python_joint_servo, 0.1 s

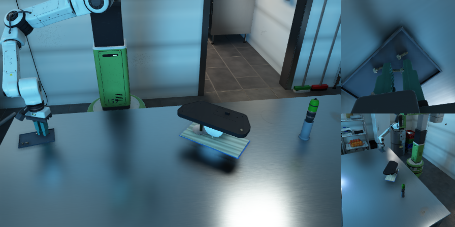R joints 99 78 -124 98 -110 59 30, 573 -292 26, 0 0 -100, 37 93 0, 17. Torso joints 490. Base. Camera 1736 107 844, -83 12 -55, 14 99 0
arm.servo_j([1.730, 1.354, -2.168, 1.702, -1.912, 1.030, 0.515])
arm.gripper.move(0.017)
torso.move(0.490)
base.move(0.000, 0.000, 0.000)

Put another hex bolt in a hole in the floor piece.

arm.servo_j([1.722, 1.366, -2.170, 1.704, -1.902, 1.025, 0.362])
arm.gripper.move(0.014)
